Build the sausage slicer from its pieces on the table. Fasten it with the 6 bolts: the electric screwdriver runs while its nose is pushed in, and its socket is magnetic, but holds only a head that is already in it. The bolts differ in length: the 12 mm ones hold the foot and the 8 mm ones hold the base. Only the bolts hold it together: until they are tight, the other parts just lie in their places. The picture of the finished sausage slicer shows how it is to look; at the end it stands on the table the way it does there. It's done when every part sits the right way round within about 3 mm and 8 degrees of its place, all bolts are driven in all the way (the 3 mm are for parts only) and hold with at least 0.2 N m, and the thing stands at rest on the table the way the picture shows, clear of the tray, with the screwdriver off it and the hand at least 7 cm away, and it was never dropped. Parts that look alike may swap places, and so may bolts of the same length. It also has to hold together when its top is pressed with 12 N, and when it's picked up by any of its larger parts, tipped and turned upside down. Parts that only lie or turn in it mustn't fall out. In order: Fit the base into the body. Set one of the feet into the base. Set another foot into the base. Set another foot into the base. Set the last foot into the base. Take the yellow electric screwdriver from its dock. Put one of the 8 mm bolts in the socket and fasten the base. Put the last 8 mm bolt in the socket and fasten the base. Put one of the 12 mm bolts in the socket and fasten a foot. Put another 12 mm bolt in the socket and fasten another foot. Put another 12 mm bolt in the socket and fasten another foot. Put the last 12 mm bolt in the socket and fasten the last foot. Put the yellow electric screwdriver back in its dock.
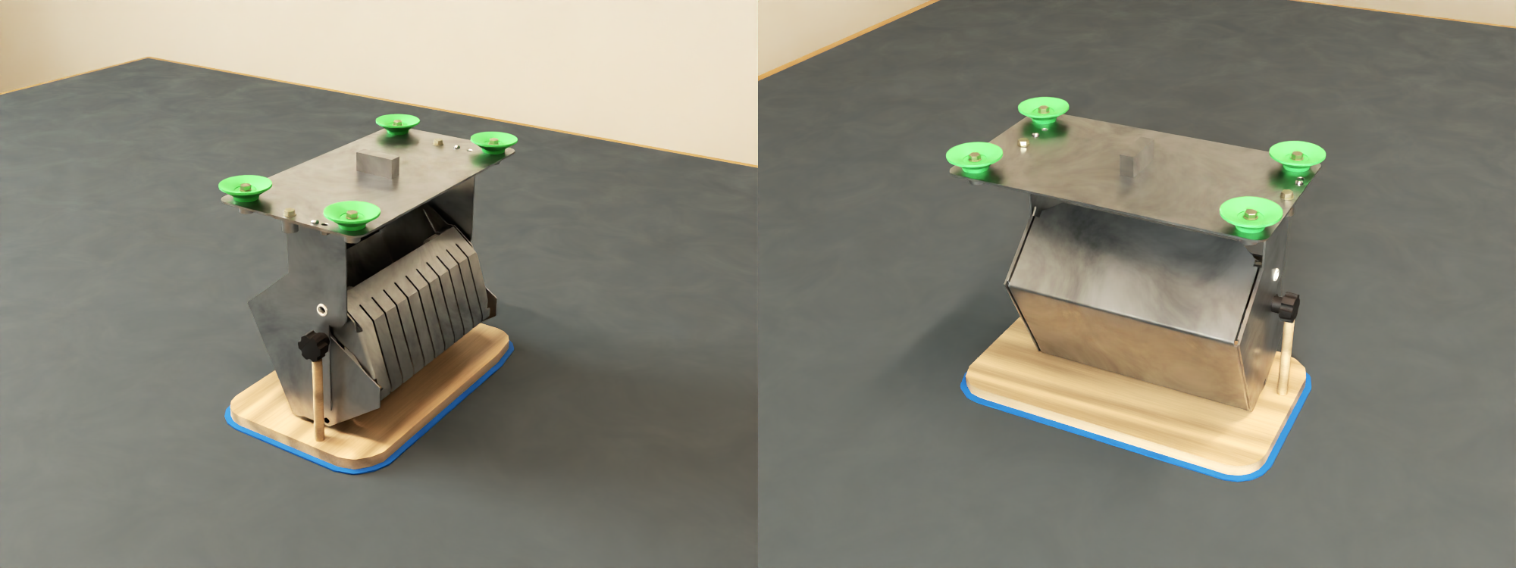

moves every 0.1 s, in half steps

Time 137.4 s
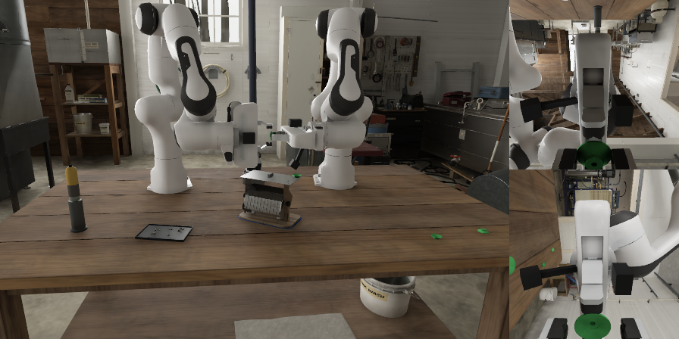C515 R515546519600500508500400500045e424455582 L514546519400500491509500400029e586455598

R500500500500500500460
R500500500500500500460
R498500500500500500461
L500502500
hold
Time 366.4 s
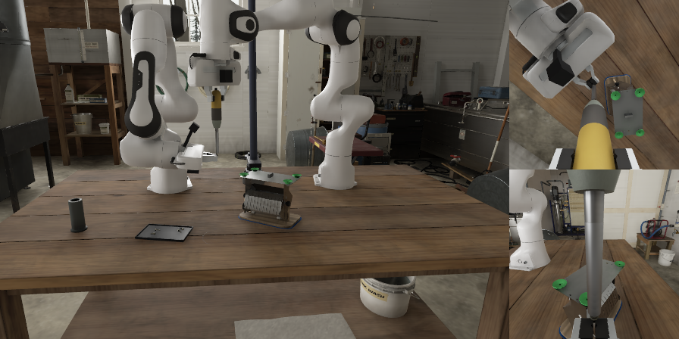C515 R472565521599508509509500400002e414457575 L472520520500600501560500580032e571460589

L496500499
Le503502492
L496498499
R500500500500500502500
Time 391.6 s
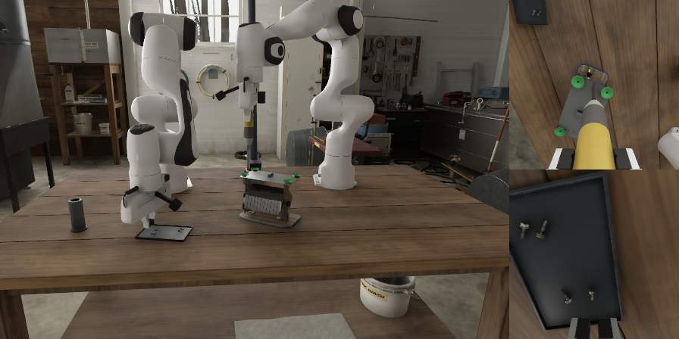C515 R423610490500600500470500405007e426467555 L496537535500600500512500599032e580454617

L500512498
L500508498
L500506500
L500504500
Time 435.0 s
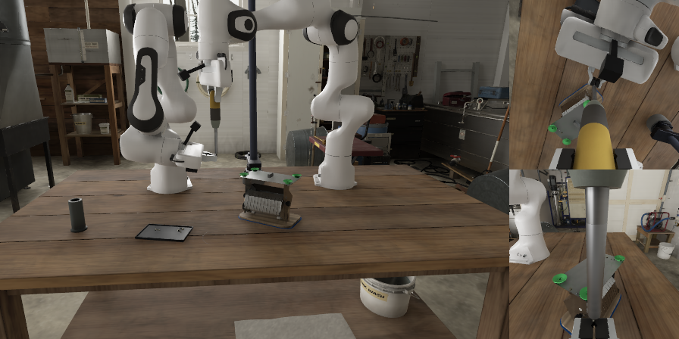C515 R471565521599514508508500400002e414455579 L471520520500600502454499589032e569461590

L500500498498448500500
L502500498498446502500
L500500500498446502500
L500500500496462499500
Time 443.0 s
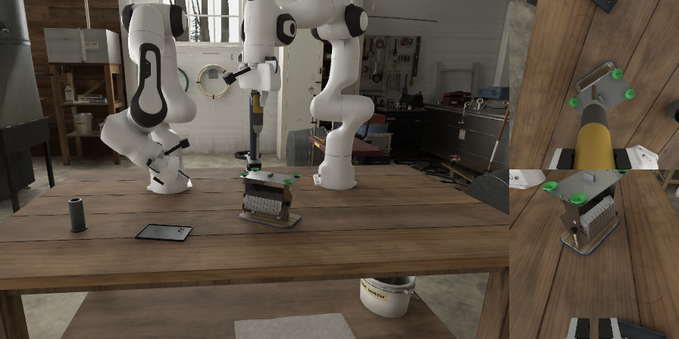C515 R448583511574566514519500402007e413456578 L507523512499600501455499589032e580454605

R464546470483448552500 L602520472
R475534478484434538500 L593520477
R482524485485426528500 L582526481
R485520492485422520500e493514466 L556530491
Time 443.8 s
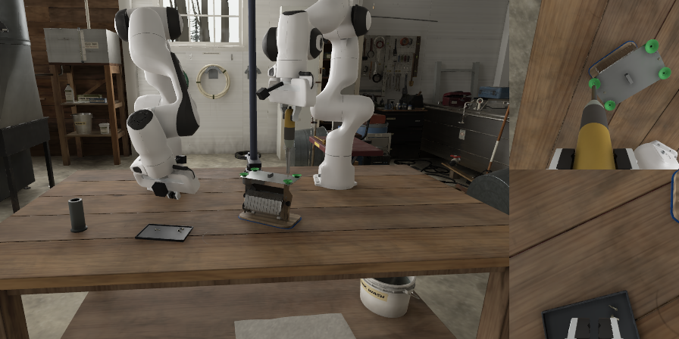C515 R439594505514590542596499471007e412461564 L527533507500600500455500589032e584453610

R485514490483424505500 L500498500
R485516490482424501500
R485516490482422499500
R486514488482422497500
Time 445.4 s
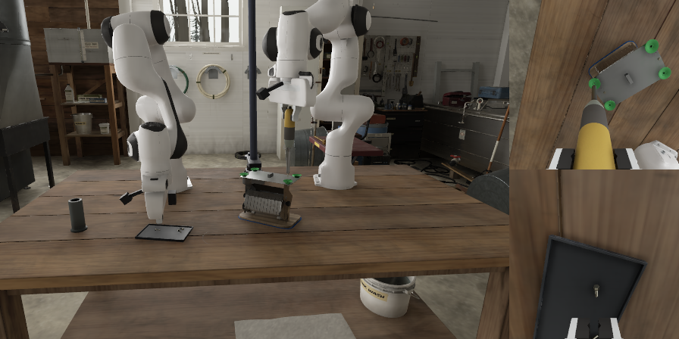C515 R429609496500600500485500599007e403466556 L527532507500600500455500589032e584453610

hold
hold
hold
hold
R500500500
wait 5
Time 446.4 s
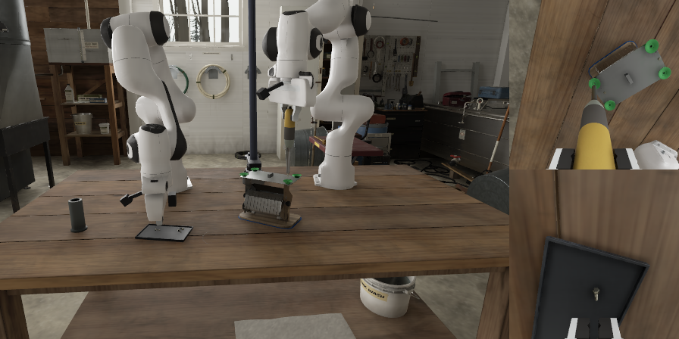C515 R429610497500600501485499599007e403467555 L527532507500600500455499589032e584453610

hold
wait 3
L500502500
L500510500
L500518500
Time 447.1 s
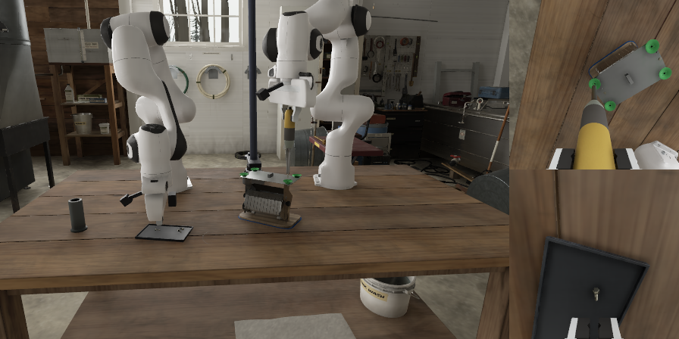C515 R429610497500600501485499599007e403467555 L527533507500600500455500589032e584453610

L502518500
L502514498
L500508498
L500506500
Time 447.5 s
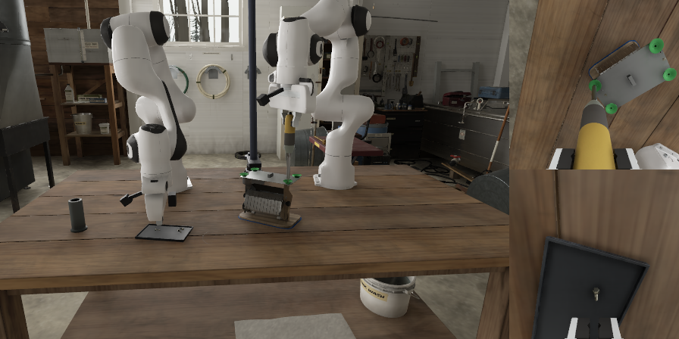C515 R429610497500600501485499599007e403467555 L527537507500600500455499589032e583453609

L500508500
L500508500
hold
hold
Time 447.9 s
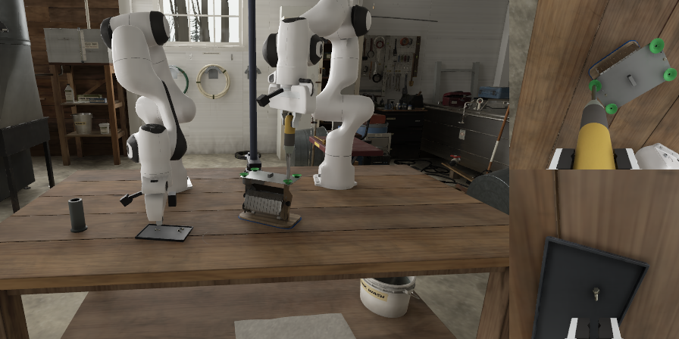C515 R429610497500600501485499599007e403467555 L527537507500600501455499589032e583453608

hold
hold
hold
hold
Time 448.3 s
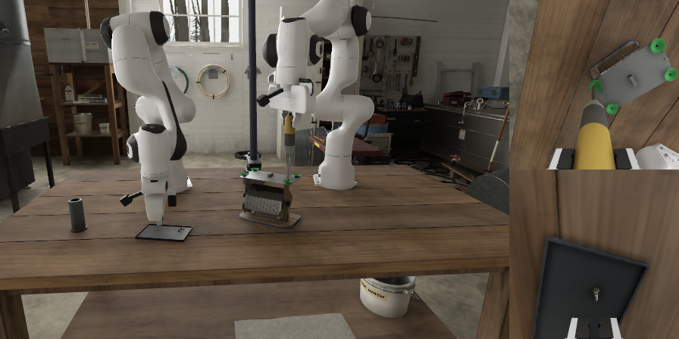C515 R429610497500600501485499599007e403467555 L527537506500600500455500589032e583453608

L500504502
L500500500
L500496500
L500496502
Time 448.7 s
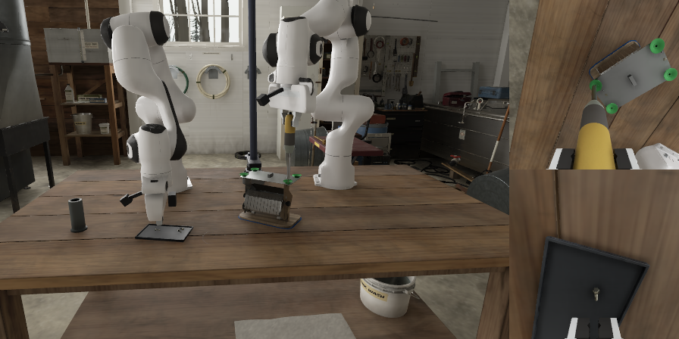C515 R429610497500600501485499599007e403467555 L527537506500600500455500589032e583453608

hold
L500496502
L500500502
L500502502
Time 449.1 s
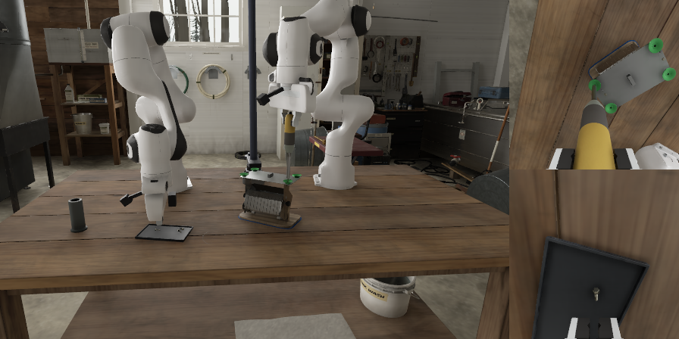C515 R429610497500600501485499599007e403467555 L527536507500600500455499589032e583453609

L500504500
L500504500
L500504500
hold
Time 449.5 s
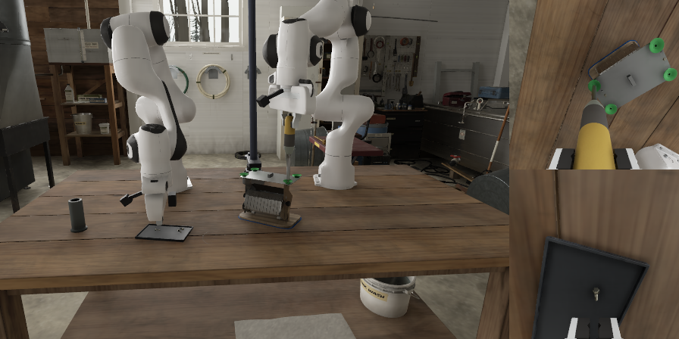C515 R429610497500600501485499599007e403467555 L527538507500600501455499589032e583453609

hold
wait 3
L502498498
hold
L505500497
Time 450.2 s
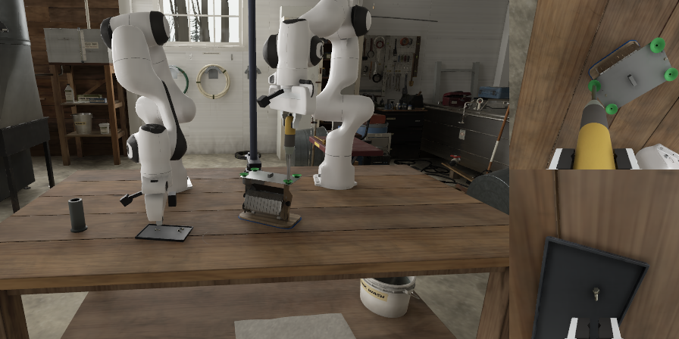C515 R429610497500600501485499599007e403467555 L528538507500600500455499589032e583453609

L502500498
hold
L500502502
L498504500
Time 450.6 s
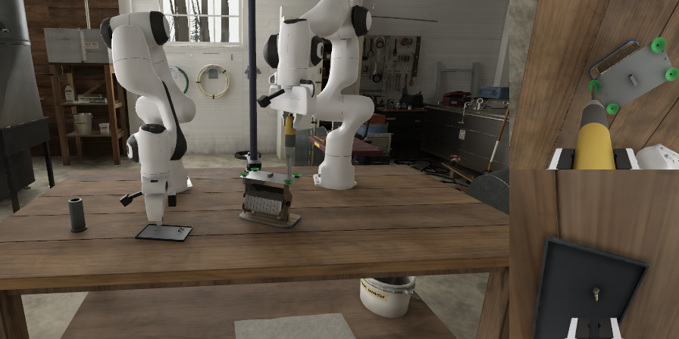C515 R429610497500600501485499599007e403467555 L528538507500600500455499589032e583453609

hold
L500506500
hold
hold
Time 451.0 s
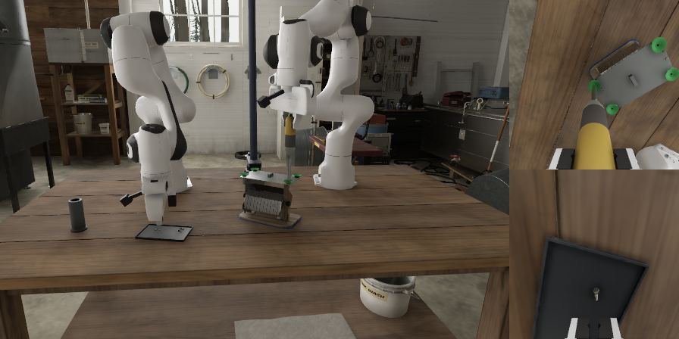C515 R429610497500600501485499599007e403467555 L528538506500600500455499589032e583453608

hold
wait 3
L500500500
L500496500
L500498502
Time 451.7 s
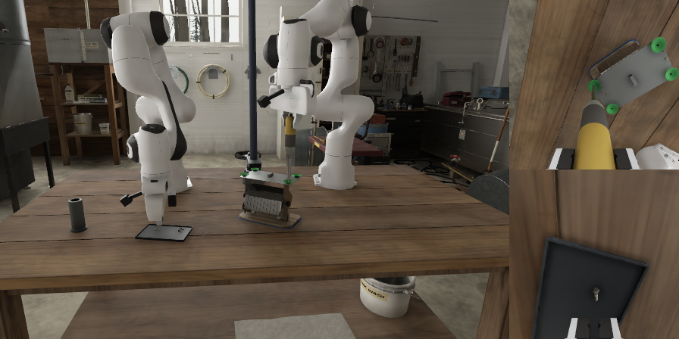C515 R429610497500600501485499599007e403467555 L528538506500600501455499589032e583453608

L499498506
hold
L498500502
hold
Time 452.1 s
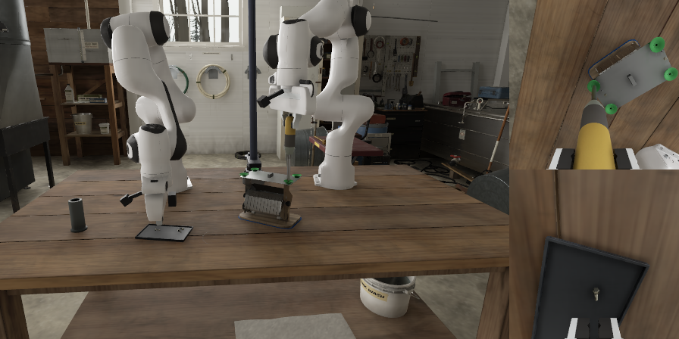C515 R429610497500600501485499599007e403467555 L528538507500600500455500589032e583453609

L500500498
L500500498
L500502500
hold
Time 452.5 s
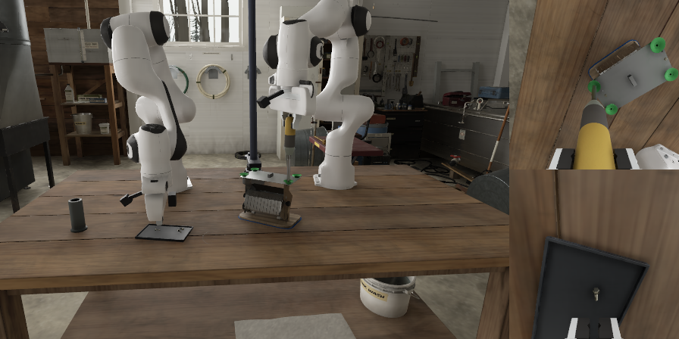C515 R429610497500600501485499599007e403467555 L528538507500600500455500589032e583453609

hold
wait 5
L500504500
L496504499
L492504497
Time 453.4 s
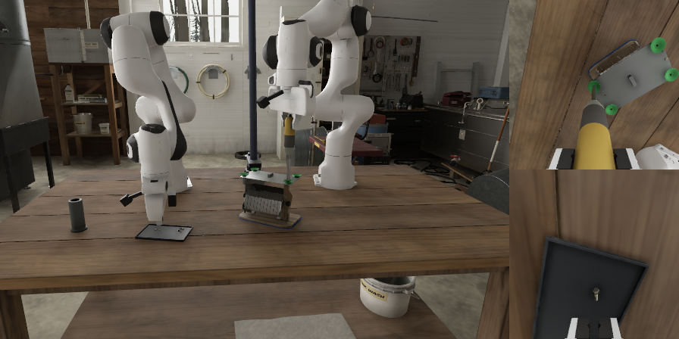C515 R429610497500600501485499599007e403467555 L527538507500600500455500589032e583453608

L492504497
hold
L502502498
L508502499
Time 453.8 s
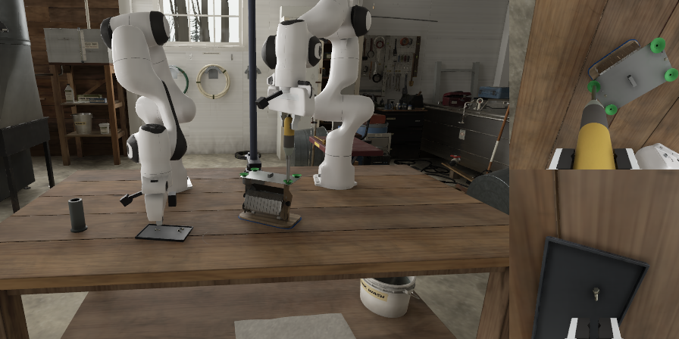C515 R429610497500600501485499599007e403467555 L527538507500600501455499589032e583454607

L508502499
L506504501
hold
L500502500
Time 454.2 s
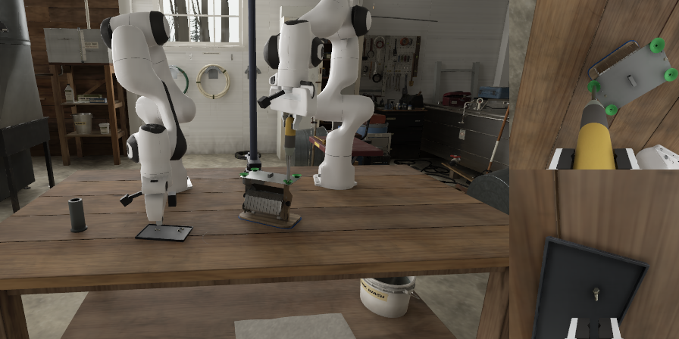C515 R429610497500600501485499599007e403467555 L528539507499600501455499589032e583453609

L498502500
L496502499
hold
L498502500
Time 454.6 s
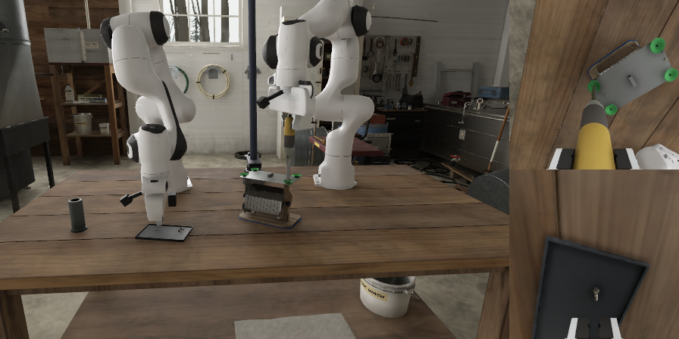C515 R429610497500600501485499599007e403467555 L527538507500600501455499589032e583453608

hold
hold
L500502500
hold
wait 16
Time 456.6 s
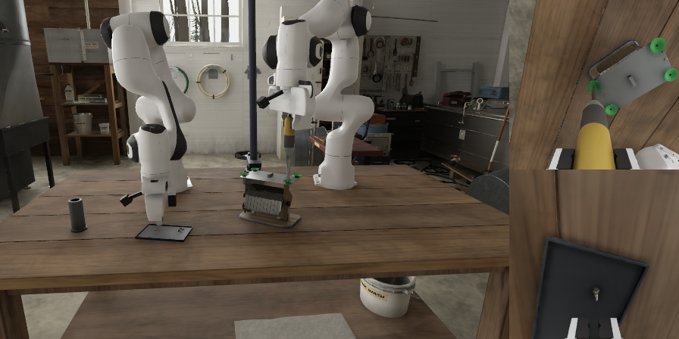C515 R429610497500600501485499599007e403467555 L527538507500600501455499589032e583453608

hold
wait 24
L500506498
L500510498
L502510498
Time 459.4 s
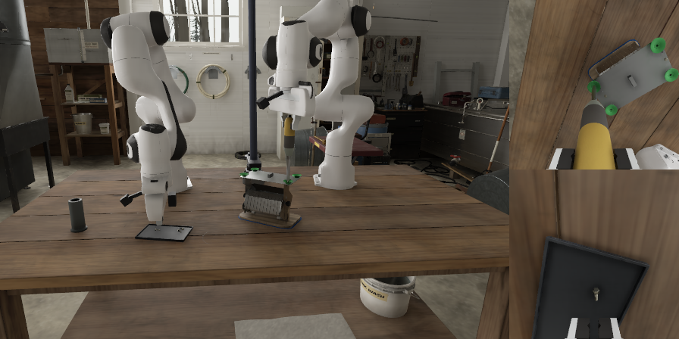C515 R429610497500600501485499599007e403467555 L527539507500600501455499589032e583454608

L502512498
L500514498
L500514500
hold
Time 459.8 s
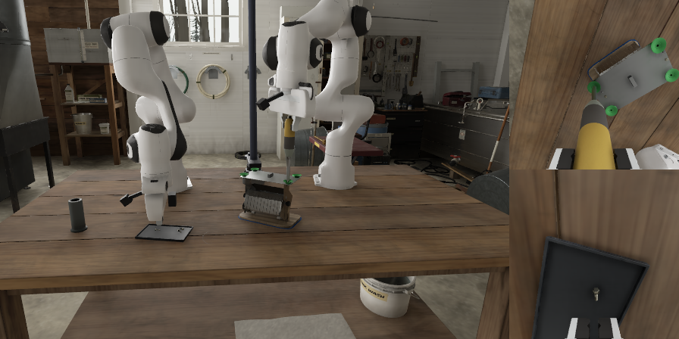C515 R429610497500600501485499599007e403467555 L527539507500600501455499589032e583454607

L500512502
hold
hold
hold
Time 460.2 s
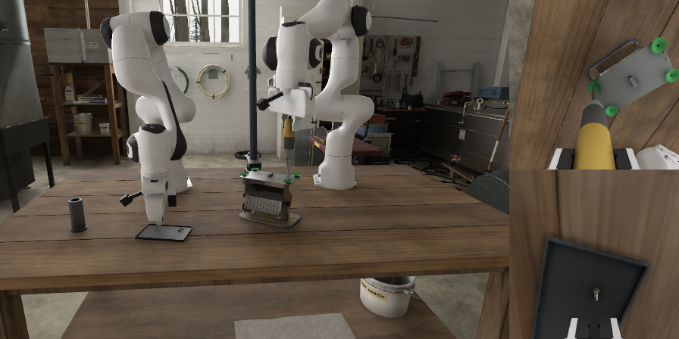C515 R429610497500600501485499599007e403467555 L527540507500600501455499589032e583454608

L500514500
hold
L502514500
hold
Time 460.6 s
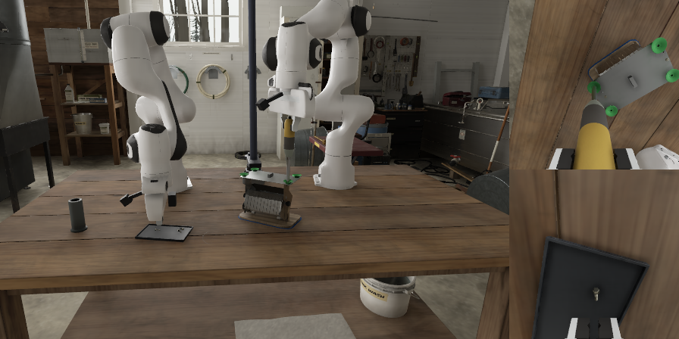C515 R429610497500600501485499599007e403467555 L527540507500600501455499589032e583454608

hold
L502514500
hold
hold
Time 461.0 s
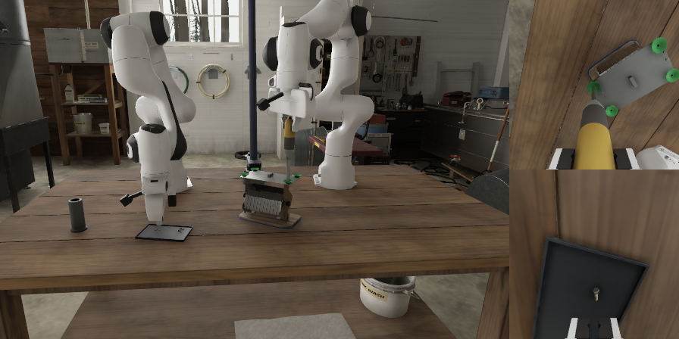C515 R429610497500600501485499599007e403467555 L527540507500600501455499589032e583454608

hold
hold
L502514500
hold
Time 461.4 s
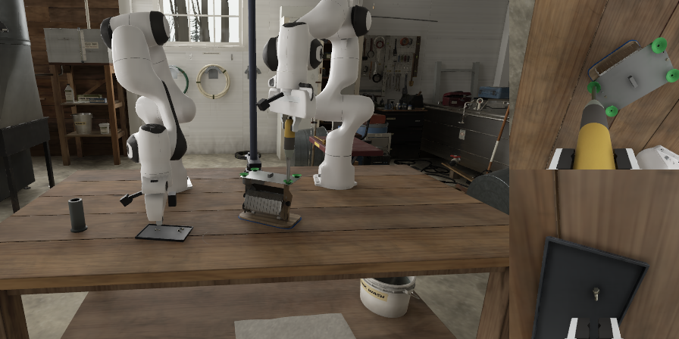C515 R429610497500600501485499599007e403467555 L527540507500600501455499589032e583454608

hold
L500514500
hold
hold
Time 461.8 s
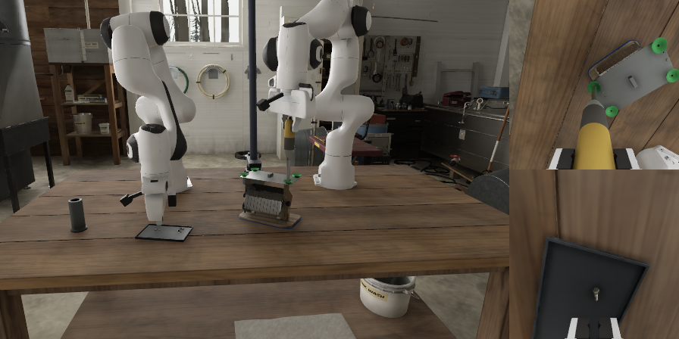C515 R429610497500600501485499599007e403467555 L527540507500600501455499589032e583454608

hold
L502514500
hold
hold
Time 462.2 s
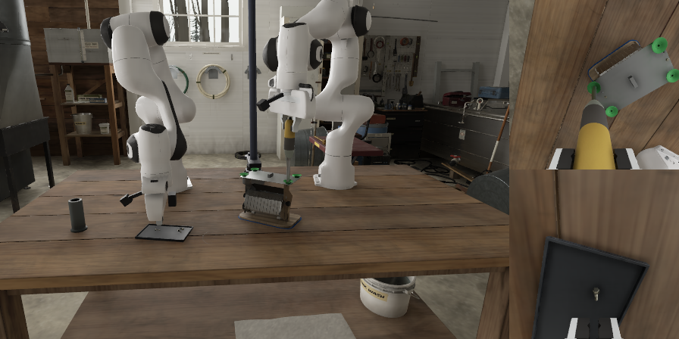C515 R429610497500600501485499599007e403467555 L527540507500600501455499589032e583454608

hold
hold
hold
hold
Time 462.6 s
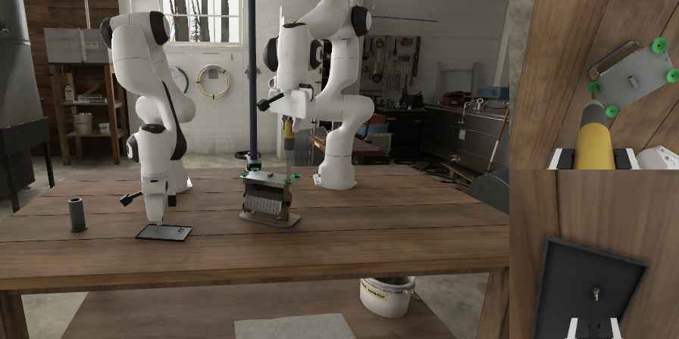C515 R429610497500600501485499599007e403467555 L527540507499600501455499589032e583454608

hold
hold
hold
hold
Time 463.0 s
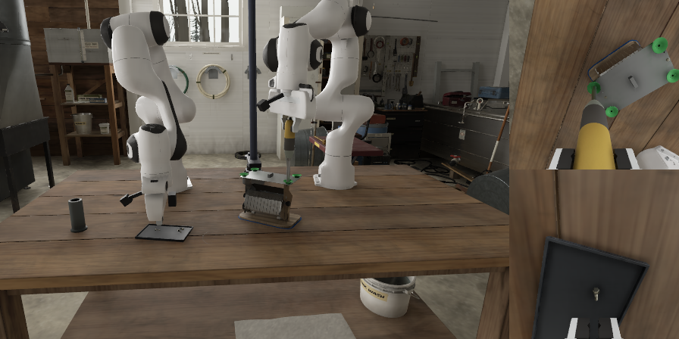C515 R429610497500600501485499599007e403467555 L527541507499600501455499589032e583454608

hold
hold
hold
hold
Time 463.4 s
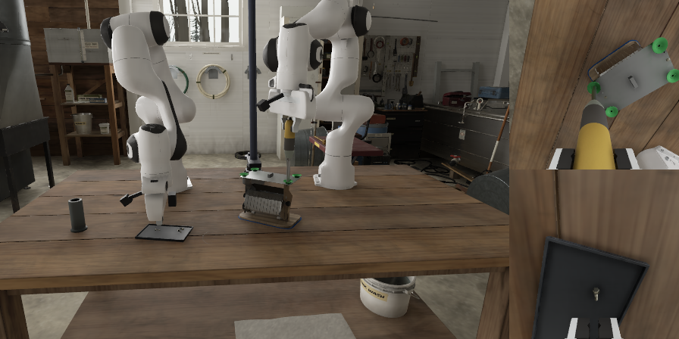C515 R429610497500600501485499599007e403467555 L527541507499600501455499589032e583454608

L502512500
hold
hold
hold
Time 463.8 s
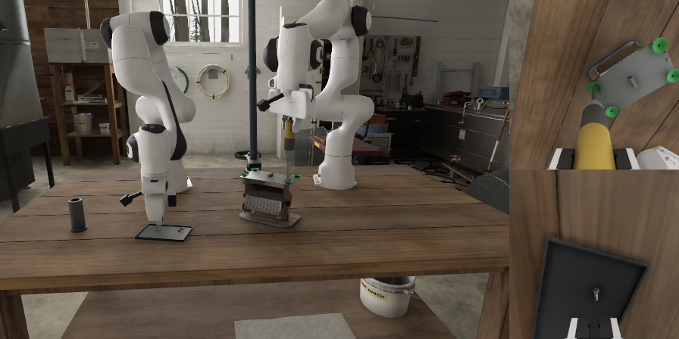C515 R429610497500600501485499599007e403467555 L528541507499600501455499589032e583454608

hold
hold
hold
hold
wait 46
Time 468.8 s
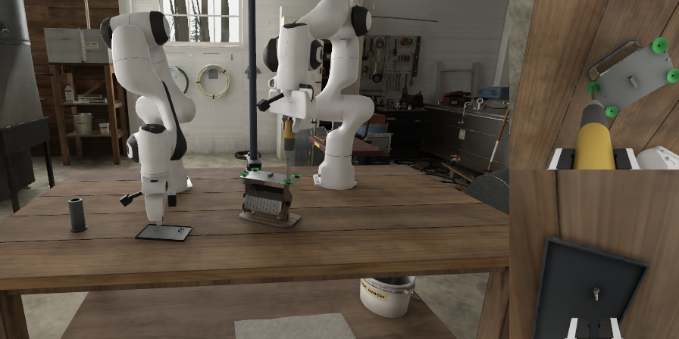C515 R429610497500600501485499599007e403467555 L528541507499600501455499589032e583454608

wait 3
R500502500
R500510502
R498518502500502500500
R498522502
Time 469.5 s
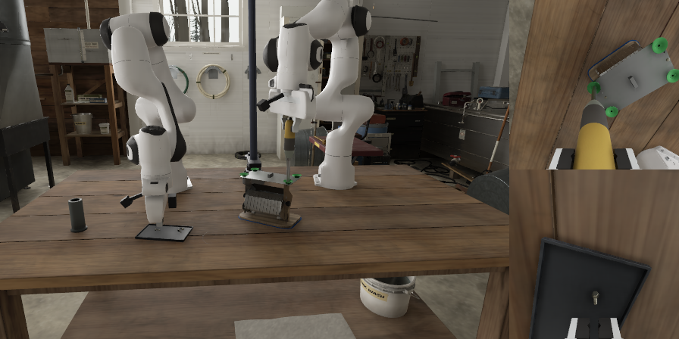C515 R429612497500600501486499599007e403468553 L528541507499600501455499589032e583454608

R500522502
R500516502
R500508500
R498504500
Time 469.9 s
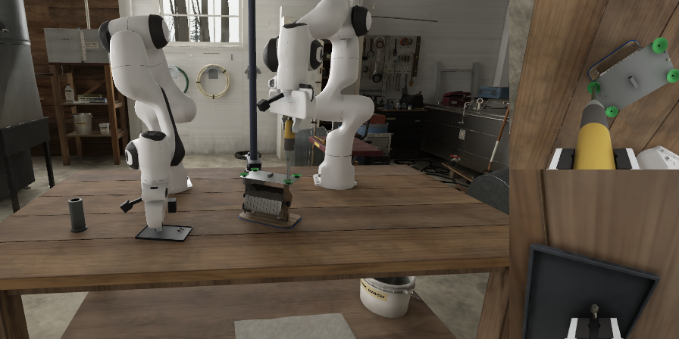C515 R429616497500600501486499599007e404470550 L528541507499600501455499589032e583454608

R500504502
R500504500
hold
R502502500
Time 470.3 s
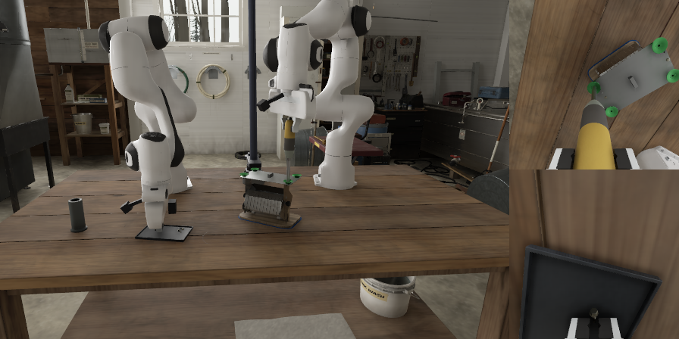C515 R429617497500600501486499599007e404471549 L528541507499600501455499589032e583454608

R502502500
hold
R498502500
hold
